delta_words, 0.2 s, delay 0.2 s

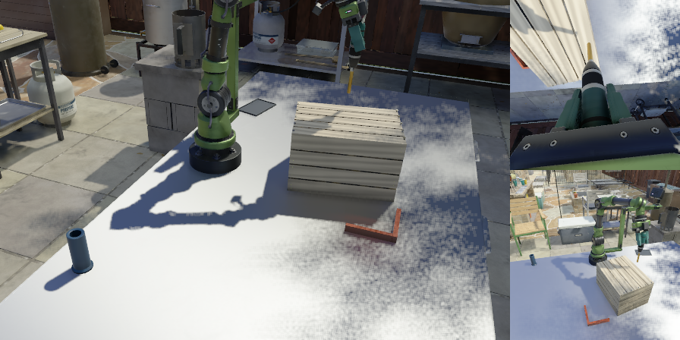R 315 357 1322, 39 92 -8, 20 0 98, 39. Camera 745, 2 51 86, 100 -3 0

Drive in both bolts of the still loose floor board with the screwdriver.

R right 92 up 3 near 16 cw 5 tipright 1 close 39
